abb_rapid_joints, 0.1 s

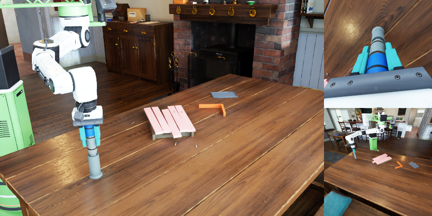R joints 104 89 -100 43 -84 83 25, 458 -642 139, 0 0 -100, -100 -6 0, 35. Torso joints 373. Base. Camera 640 -1607 625, 6 93 -36, 100 -8 -3
MoveAbsJ [104.1,89.0,-99.6,43.1,-83.6,82.6,25.2], vmax, fine, tool0;
g_MoveTo 35.0;
Set_torso [372.6];
Set_base [0.0,0.0,0.0];

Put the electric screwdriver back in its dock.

MoveAbsJ [104.2,88.9,-99.8,43.5,-83.9,82.3,25.6], vmax, fine, tool0;
g_MoveTo 0.2;
Set_base [0.1,0.0,0.0];
